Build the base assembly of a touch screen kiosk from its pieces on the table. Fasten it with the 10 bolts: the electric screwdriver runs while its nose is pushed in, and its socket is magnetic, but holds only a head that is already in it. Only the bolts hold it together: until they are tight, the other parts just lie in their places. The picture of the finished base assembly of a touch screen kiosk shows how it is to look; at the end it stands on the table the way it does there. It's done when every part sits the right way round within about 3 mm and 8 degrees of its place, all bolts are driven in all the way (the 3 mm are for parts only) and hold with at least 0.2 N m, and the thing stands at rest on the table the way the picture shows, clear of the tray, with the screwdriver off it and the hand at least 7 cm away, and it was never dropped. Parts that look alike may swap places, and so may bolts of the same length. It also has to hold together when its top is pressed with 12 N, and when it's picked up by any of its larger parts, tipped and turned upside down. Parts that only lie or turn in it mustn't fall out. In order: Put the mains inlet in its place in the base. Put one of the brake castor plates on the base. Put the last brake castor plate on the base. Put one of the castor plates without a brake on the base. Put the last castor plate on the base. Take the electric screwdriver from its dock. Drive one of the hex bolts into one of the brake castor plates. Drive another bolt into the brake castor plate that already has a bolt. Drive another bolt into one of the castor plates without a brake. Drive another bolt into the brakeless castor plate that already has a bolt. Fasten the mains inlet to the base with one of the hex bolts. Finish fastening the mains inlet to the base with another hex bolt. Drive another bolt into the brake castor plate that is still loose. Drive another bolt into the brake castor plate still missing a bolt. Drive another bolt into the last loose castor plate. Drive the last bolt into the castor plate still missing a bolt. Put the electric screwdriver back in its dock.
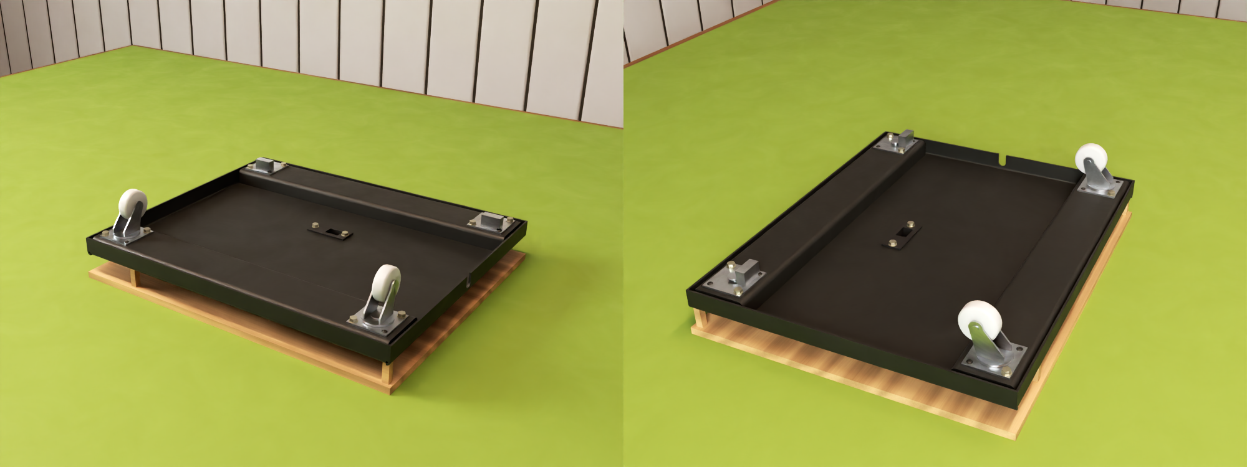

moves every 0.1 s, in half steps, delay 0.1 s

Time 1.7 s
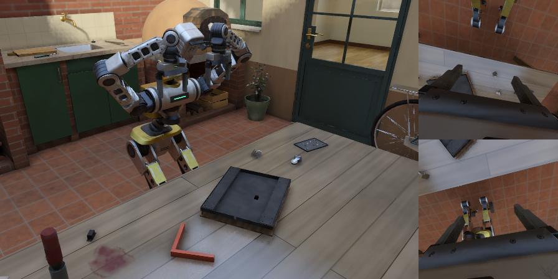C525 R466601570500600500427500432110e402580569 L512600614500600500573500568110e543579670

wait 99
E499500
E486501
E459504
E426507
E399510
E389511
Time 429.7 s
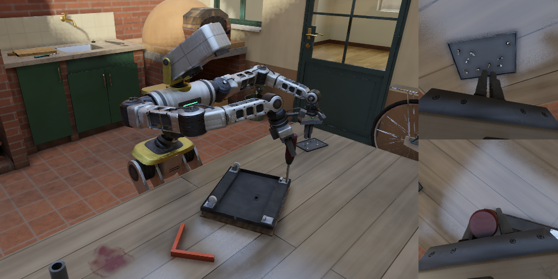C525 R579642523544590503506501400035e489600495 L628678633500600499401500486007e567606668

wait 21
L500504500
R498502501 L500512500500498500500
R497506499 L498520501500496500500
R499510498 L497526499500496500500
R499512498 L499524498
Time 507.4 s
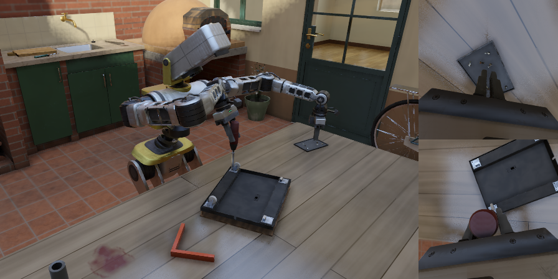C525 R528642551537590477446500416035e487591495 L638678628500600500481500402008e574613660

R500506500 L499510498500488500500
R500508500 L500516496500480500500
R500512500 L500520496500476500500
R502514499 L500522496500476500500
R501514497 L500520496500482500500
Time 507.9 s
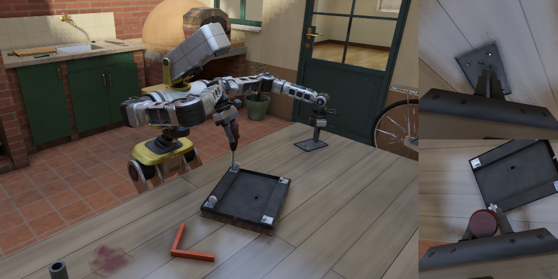C525 R528643551537590477446500416035e487592495 L637681628500600500495500400008e574614660

L501514497500490500500
L500510500
L500508500
L502506499500502500503
R502512499 L502502499500500500503
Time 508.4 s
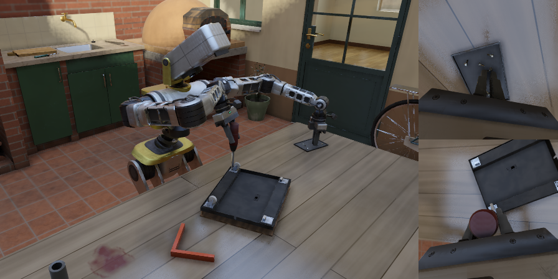C525 R528644551537590477446501416035e487592495 L637685627500600500504500400008e574615659

L502500499500500500496
hold
R499512498 L504502500
L506502498
R501512497 L506502498
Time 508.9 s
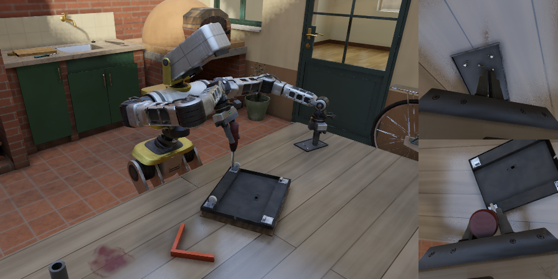C525 R528644551537590477446501416035e487592495 L637685627500600500504500400005e575615659

L506502498
R502514499 L507502500
hold
L506500501500500500495
hold
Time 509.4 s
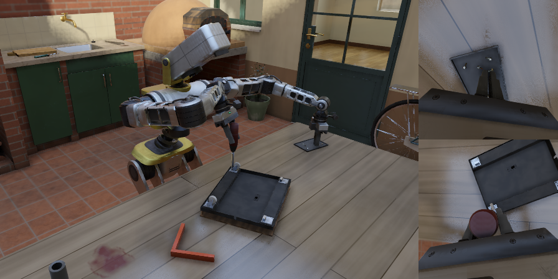C525 R528644552537590477446501416035e487592495 L639685627500600499504499400005e575616658

hold
hold
hold
hold
hold
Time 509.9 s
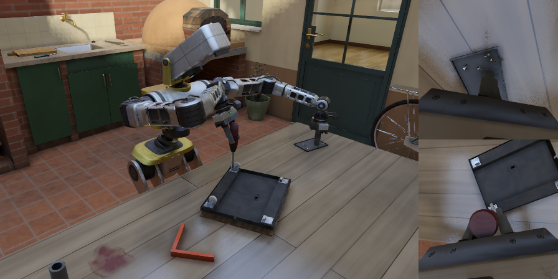C525 R528644552537590477446501416035e487592495 L639685627500600499504499400000e575616657

hold
R502512499
hold
hold
R500512500
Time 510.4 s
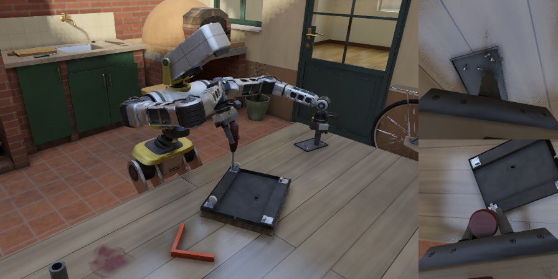C525 R528644552537590477446500416035e487593496 L639685627500600499504499400000e575616657

hold
hold
hold
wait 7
L500502500500500500514
R501506497 L500502500500500500509
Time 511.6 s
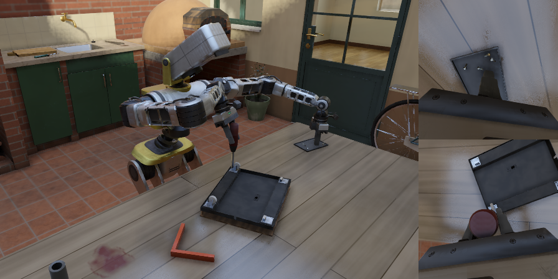C525 R528644552537590476446500416035e487592496 L639685627500600499504499400000e575616657

R501500497 L500500500
R500492500 L498492501
R500482500 L497484499
R498462504 L496474500
R495442508 L493470500
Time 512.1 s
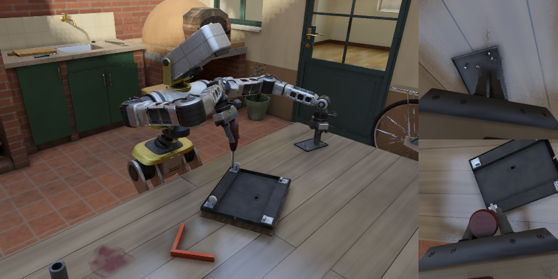C525 R528643552537590477446500416035e487592496 L639684627500600499504499400008e575616658

R497446509e489454512 L493476500
R499460506e485450510 L494484502
R501476502
L499498498
L499502498
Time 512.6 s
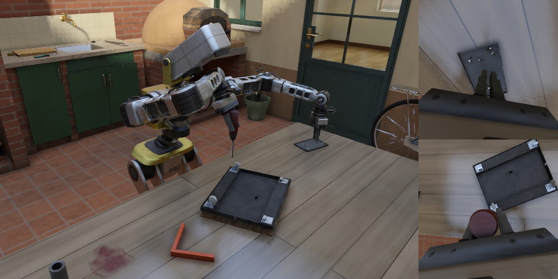C525 R528631553537590477446500416035e485582498 L637678628500600499504499400008e574613660

hold
hold
hold
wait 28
L500490500
L500478500500502500500
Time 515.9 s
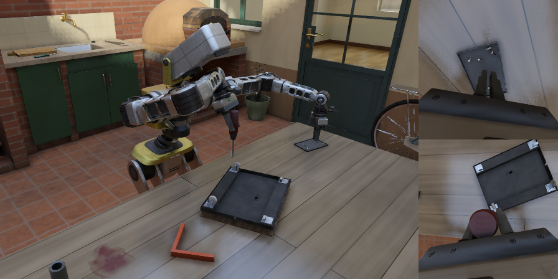C525 R528631553537590477446500416035e485582498 L637678627500600499504499400008e574614660

L495470503500520500500
L491470508500544500500
L486474511499560498500
L484480512499568498500
L484484515500570500500
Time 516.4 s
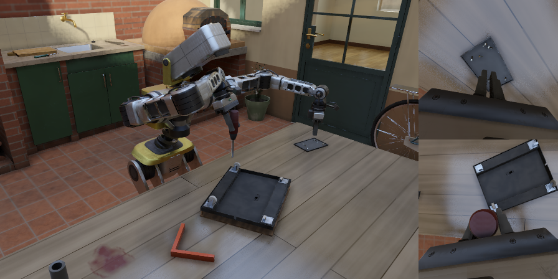C525 R528631553537590477446500416035e485582498 L635671629500600499469499405008e572611663

L484484515500570500500
L483484514500568500500
L484486515500566500500e485494517
Re498496501 L486490511500554500500
L489492509500540500500e491498508
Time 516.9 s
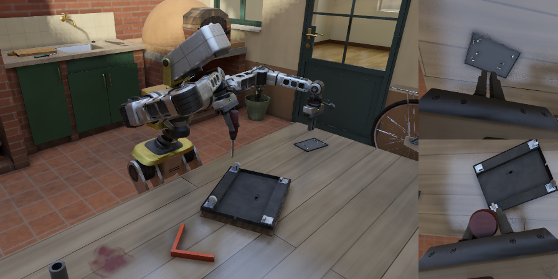C525 R528631553537590477446500416035e485582498 L631667633500600499419500441008e568607667

Re500494500 L494494506500522500500
L498498501501508502500e500504500
hold
hold
hold
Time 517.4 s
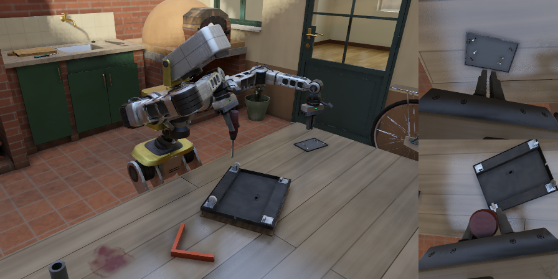C525 R528631553537590477446500416035e484583498 L630666634500600499412499453008e566607668

hold
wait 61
L500502500500496500500
L502506499500482500500
L504508500500464500500
L509510499500448500500
